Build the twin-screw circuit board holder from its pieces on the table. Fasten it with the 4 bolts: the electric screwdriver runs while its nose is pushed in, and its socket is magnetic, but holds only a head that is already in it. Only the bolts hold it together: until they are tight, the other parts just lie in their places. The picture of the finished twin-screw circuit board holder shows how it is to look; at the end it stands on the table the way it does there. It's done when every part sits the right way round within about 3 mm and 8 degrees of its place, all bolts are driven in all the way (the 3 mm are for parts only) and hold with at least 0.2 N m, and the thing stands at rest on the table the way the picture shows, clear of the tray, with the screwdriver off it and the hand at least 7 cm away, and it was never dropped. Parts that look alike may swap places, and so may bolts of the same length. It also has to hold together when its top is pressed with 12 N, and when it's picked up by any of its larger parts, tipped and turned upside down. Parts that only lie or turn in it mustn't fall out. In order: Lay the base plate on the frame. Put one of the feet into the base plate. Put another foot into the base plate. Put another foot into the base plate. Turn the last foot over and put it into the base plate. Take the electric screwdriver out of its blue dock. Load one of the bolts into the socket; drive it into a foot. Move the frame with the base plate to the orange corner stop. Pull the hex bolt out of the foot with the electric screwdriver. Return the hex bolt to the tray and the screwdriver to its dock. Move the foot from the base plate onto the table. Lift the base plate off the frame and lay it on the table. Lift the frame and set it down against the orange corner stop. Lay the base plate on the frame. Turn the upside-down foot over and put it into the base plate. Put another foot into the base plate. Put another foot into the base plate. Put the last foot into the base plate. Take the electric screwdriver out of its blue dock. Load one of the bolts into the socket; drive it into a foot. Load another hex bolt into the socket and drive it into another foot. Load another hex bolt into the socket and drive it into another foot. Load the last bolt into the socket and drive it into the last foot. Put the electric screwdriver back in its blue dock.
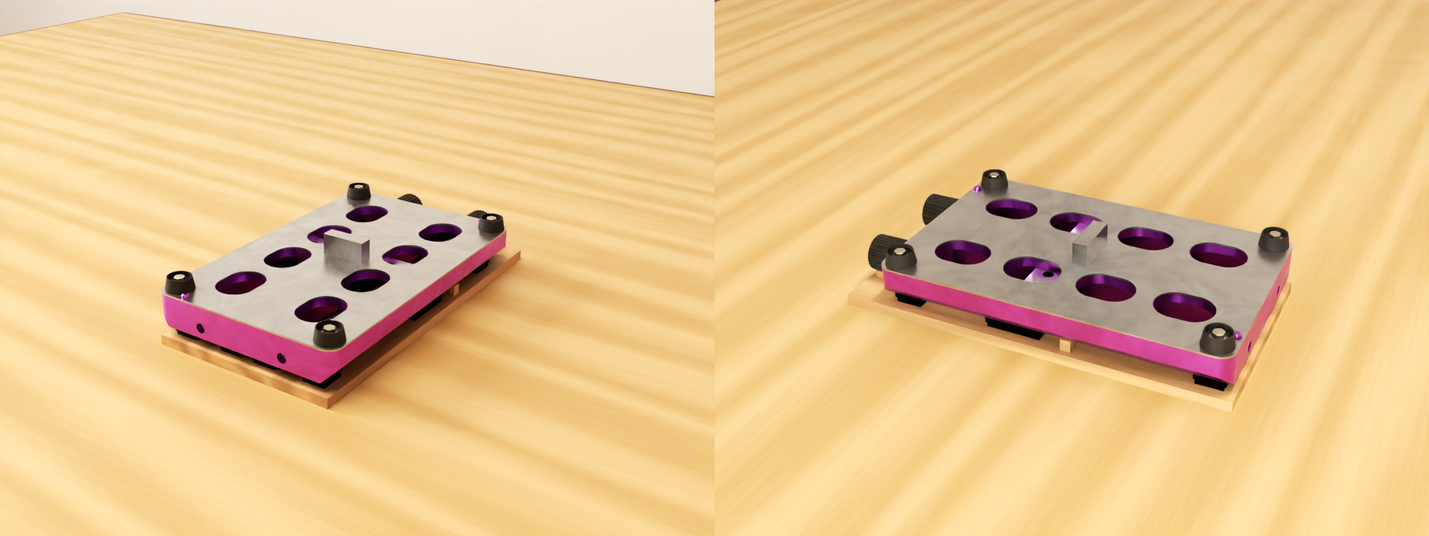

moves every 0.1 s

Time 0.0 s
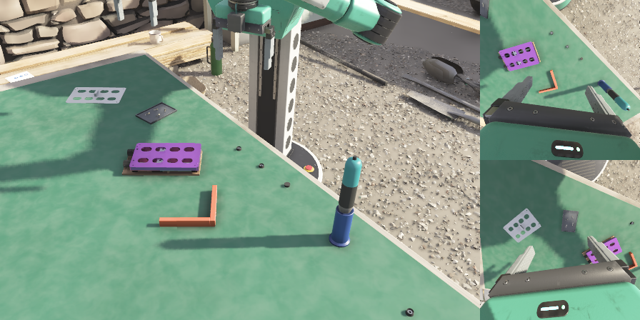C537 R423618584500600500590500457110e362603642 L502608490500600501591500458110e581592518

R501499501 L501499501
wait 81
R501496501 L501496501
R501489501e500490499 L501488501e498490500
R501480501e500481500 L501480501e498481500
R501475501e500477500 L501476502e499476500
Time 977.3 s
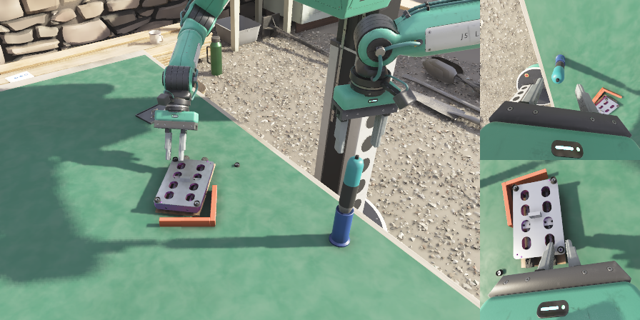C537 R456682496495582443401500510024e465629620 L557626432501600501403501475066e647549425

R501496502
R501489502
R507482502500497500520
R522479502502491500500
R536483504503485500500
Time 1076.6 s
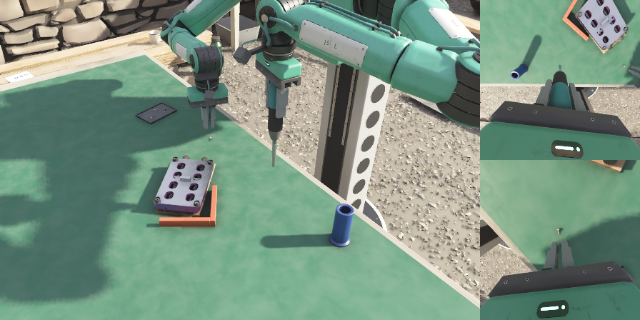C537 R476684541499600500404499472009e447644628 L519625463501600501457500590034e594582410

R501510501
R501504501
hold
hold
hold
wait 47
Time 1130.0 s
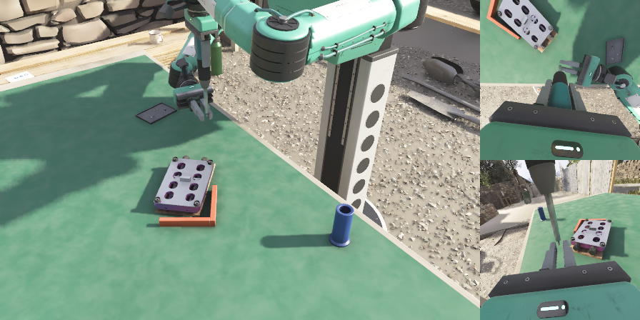C537 R477665525542517411410500457014e472648664 L476624525501600500457500590034e519580444

hold
hold
hold
hold
hold
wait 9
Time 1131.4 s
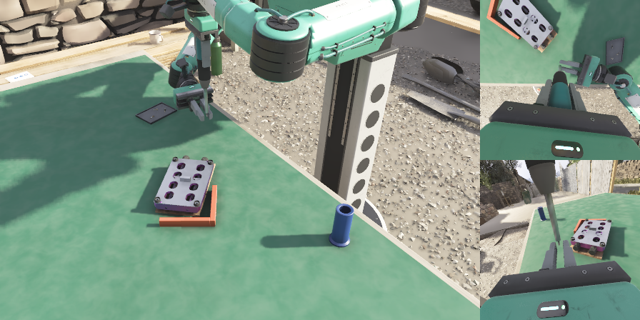C537 R477665525542517411410500457014e472648664 L476624525501600500457500590034e519580444

hold
hold
hold
hold
hold
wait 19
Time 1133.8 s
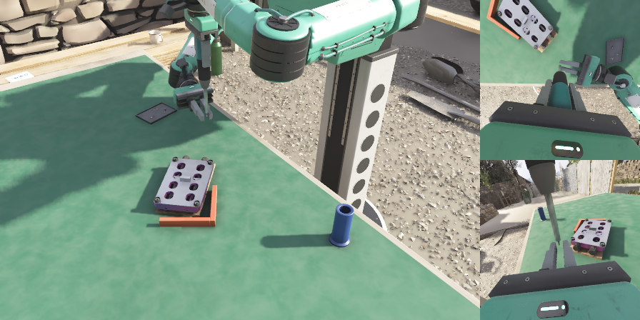C537 R477665525542517411410500457014e472648664 L476624525501600500457500590034e519580444

hold
hold
hold
hold
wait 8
R500499502 L502496499
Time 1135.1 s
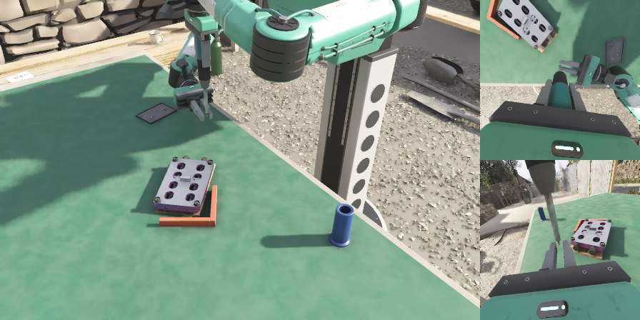C537 R477665525542517411410500457014e472648664 L476624525501600500457500590034e519580444

R496499510 L502489498
R490500520501499503500 L502484493
R481502527503497513500 L502490478
R474503528505495524500 L502499462
R473503522507492531500 L501506450
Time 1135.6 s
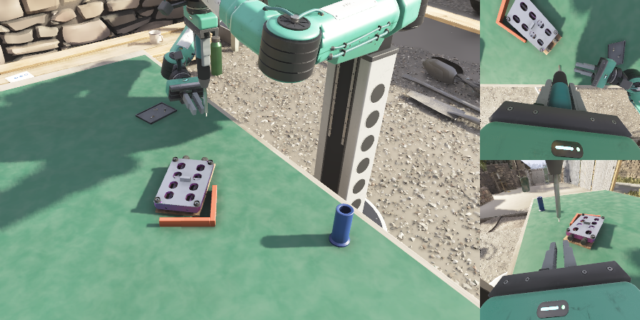C537 R469666535542528413413486453014e469639672 L476621517501600500457500590034e524579438

R474503516508489534500 L500508447
R476505515509487534500 L500509448
R475506517510485534496 L500509450
R475505518510482532500 L500509451
R474504518511480531500 L499510451e529503482
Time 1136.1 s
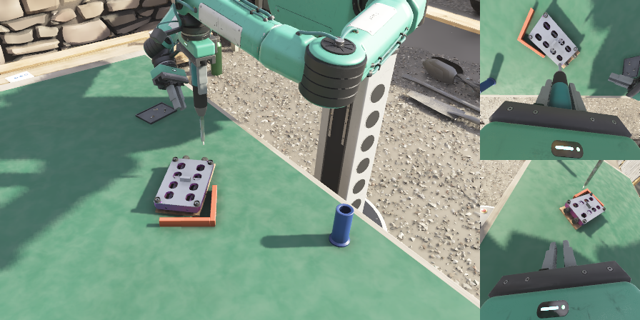C537 R454669544533564431449451430014e457625673 L476626489501600501457500590034e541583425

R476504517512479529505 L499510451
R476504516512477527500 L500508451
R474504516513475525500 L501508451
R474505516514474524500 L501510453
R474503516516473522500 L500513456
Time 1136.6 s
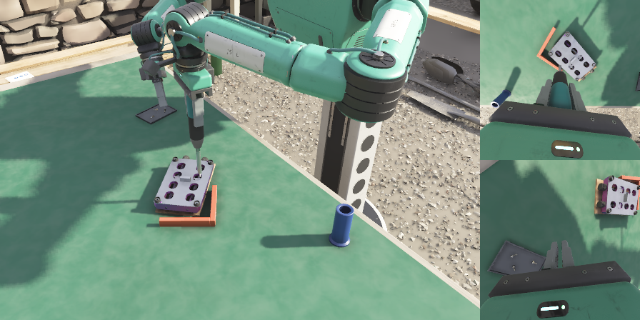C537 R440672553519590460509458410009e449622666 L475633464501600501457499590034e556585418

R474503516517472520500 L499514464e513504495
R474506516517471517500e485495477 L499515480
R476511516517471514500 L500512494
R480520514515476511500 L501506501
R486527510512482507500
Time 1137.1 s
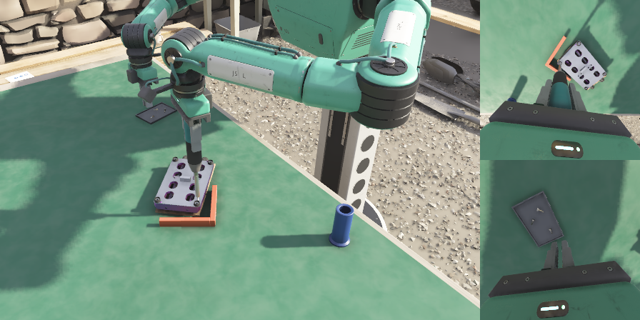C537 R427678561503600494561493421009e442620656 L474640454501600501457500590034e560587416

R493524505507490504500
R498518502
R501509501
hold
L501498500
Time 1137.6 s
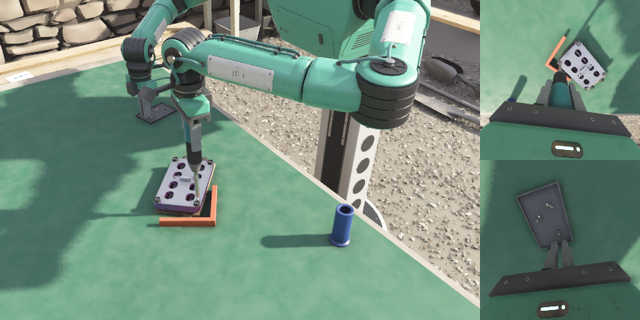C537 R424686562500600500568500426009e442622654 L474640454501600501457500590034e560587416

hold
hold
hold
hold
hold
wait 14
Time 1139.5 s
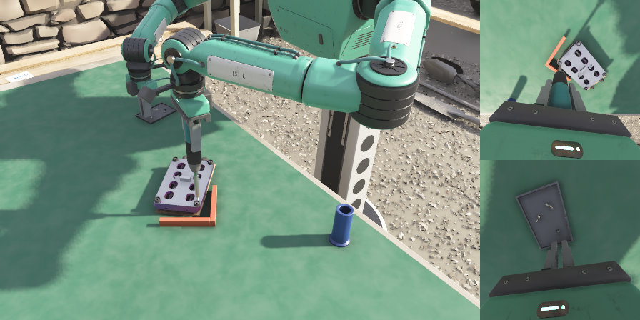C537 R424686562500600500568500426009e442622654 L474640454501600501457500590034e560587416

hold
hold
hold
hold
hold
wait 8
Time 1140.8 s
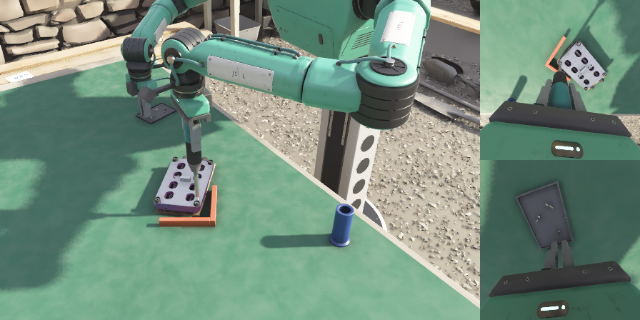C537 R424686562500600500568500426009e442622654 L474640454501600501457500590034e560587416

hold
hold
hold
hold
hold
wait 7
